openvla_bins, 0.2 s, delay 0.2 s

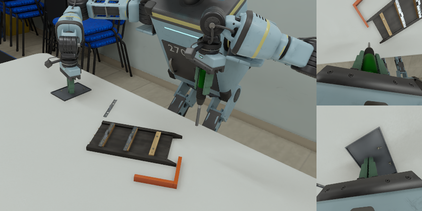R -378 -65 1426, -8 86 50, -58 -45 68, 2. L 135 -54 1016, -8 86 50, -52 -46 71, 31. Base. Camera 1461, 8 -86 -50

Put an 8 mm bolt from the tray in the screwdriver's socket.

128 124 125 128 128 128 0 128 128 128 128 128 128 0 128 128 128
